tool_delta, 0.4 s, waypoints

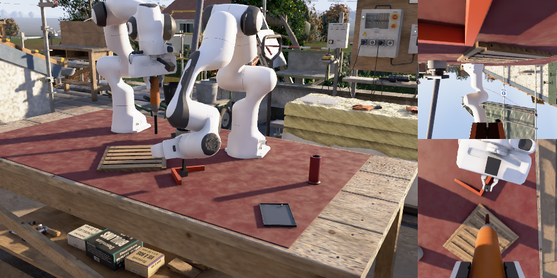R -198 240 1534, 5 100 -5, -68 0 -73, 34. L -134 462 1473, -51 30 81, -85 0 -53, 2. Camera 1341, 0 28 96, 100 -1 0

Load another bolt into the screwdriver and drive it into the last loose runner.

R500500499500500500491 L477513556474485494498
